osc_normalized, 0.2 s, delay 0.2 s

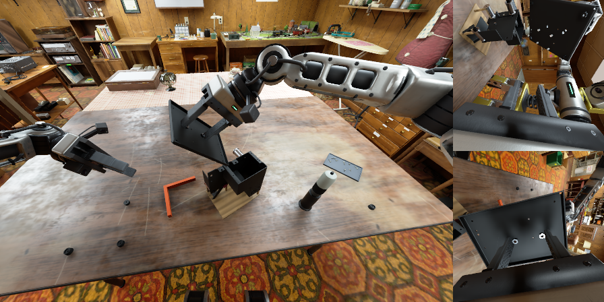R 418 70 339, -10 76 -64, -29 59 75, 64. L 340 240 279, -26 -94 -22, -33 -13 94, 34. Base. Head 0 46. Camera 121 0 567, 70 0 -72, 0 -100 0

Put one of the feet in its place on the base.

[0.097, 0.001, -0.099, -0.391, -0.105, 0.099, 0.03, -0.087, 0.207, -0.171, 0.183, -0.126, 0.054, 0.39, 0.000, 0.000, 0.000, 0.000, 0.000]
